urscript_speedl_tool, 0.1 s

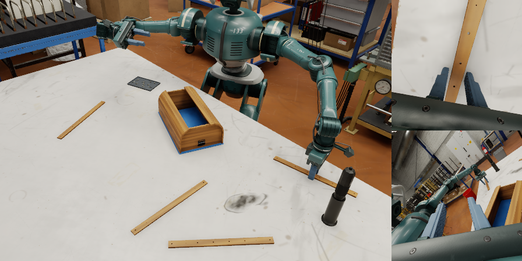R -203 491 1275, 90 0 -43, -37 50 -78, 40. L 439 814 832, 0 100 0, -61 0 -79, 30. Base. Camera 1586, 1 60 80, 100 -1 0

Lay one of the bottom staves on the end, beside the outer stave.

speedl(in_tool([0.000, 0.000, 0.000, 0.00, 0.00, 0.00]), a=5) # right
rq_move(162) # right
speedl(in_tool([0.000, 0.000, -0.010, 0.00, 0.00, 0.00]), a=5) # left
rq_move(186) # left
set_base([0.000, 0.000, 0.00])
